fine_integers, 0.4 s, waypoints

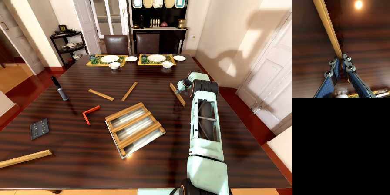R 822 -159 44, 49 11 -86, -23 97 0, 7. Base. Camera 4 134 690, 75 -1 -66, -1 -100 0
82233,-15854,4364,-3010,25994,803,709,0,0,0

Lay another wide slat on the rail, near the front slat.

80636,-15312,6543,-3234,26015,873,0,-1,-1,0
